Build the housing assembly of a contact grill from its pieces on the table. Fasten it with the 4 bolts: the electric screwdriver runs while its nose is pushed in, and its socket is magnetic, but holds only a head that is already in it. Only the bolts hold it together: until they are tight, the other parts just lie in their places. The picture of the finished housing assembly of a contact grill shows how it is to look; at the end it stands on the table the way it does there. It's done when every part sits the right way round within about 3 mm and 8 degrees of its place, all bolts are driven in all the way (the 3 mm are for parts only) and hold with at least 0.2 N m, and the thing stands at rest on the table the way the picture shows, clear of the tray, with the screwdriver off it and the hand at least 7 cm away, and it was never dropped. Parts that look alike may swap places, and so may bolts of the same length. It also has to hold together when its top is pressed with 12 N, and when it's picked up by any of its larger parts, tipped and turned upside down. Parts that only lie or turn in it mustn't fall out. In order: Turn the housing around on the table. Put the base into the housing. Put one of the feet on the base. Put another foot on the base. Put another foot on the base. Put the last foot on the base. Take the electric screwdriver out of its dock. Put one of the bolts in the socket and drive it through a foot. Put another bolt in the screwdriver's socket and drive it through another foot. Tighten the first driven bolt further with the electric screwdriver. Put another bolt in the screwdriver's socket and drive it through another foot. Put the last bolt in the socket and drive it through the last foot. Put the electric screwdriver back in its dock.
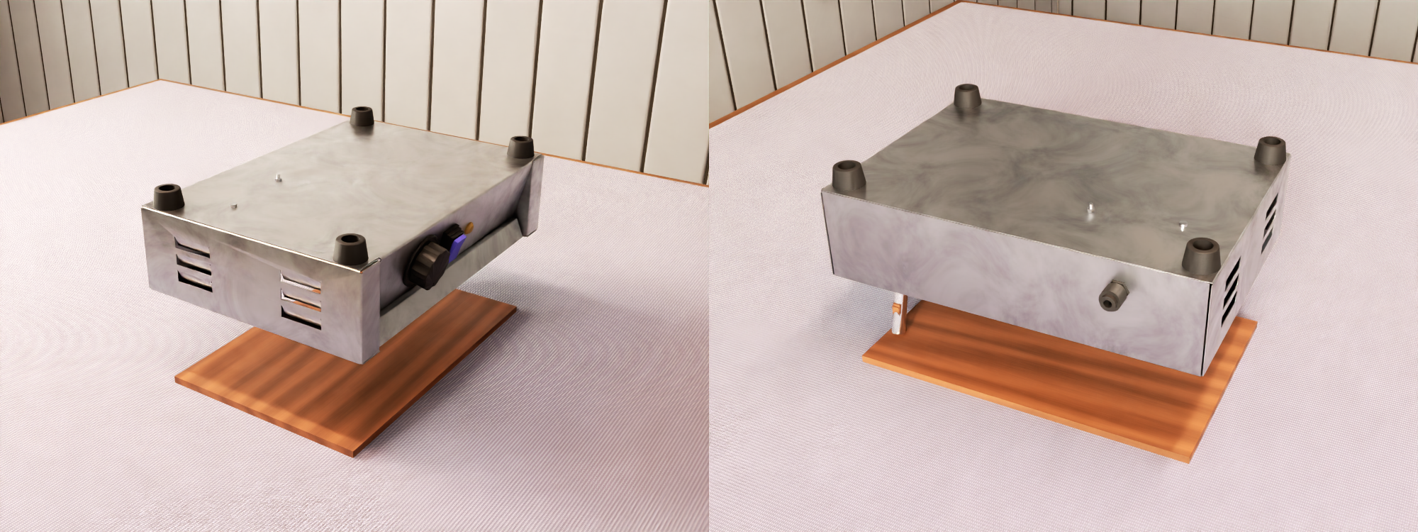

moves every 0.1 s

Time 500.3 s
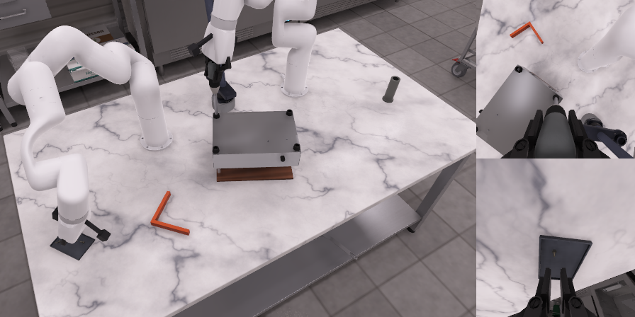C549 R375752391467594509472500404013e370647477 L479678494478596482436500577036e555623593

L498500502
L498500502500501500500
L498500501
L498500500
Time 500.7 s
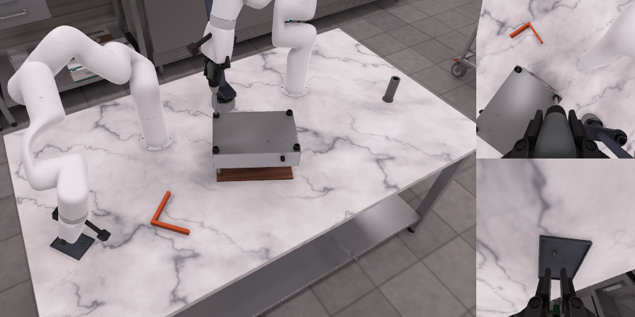C549 R375752391467594509472500404013e370647477 L478678495479596481437501577036e554623593

L498500499
hold
L500500498
L501499498
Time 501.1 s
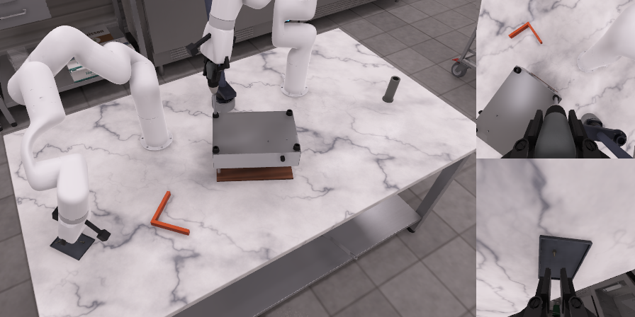C549 R375752391467594509472500404013e370647477 L478678495479596482437501578036e554622592

L502499498
L502500499
hold
L501500501
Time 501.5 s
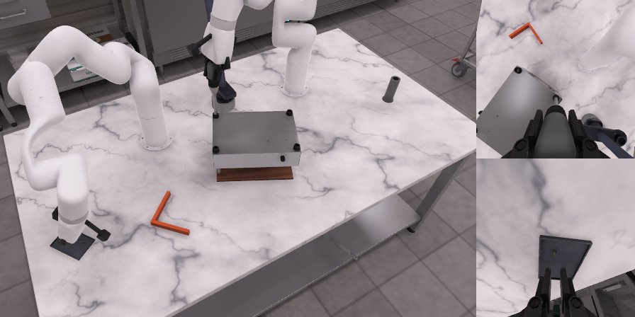C549 R375752391467594509472500404013e370647477 L478678494478596482437500578036e554622592

L501500502
L500500502
L499500501
hold
